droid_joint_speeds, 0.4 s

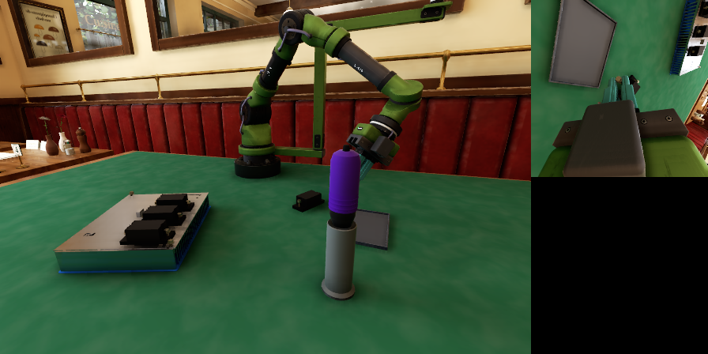R joints -55 42 21 90 -72 94 30, 253 349 84, 37 -45 -81, 44 -68 58, 11. Camera 831 410 283, -86 -40 -31, -41 91 -4

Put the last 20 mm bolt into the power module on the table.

[0.05, -0.27, 0.25, 0.63, -0.27, -0.17, 1.69, 1.00]
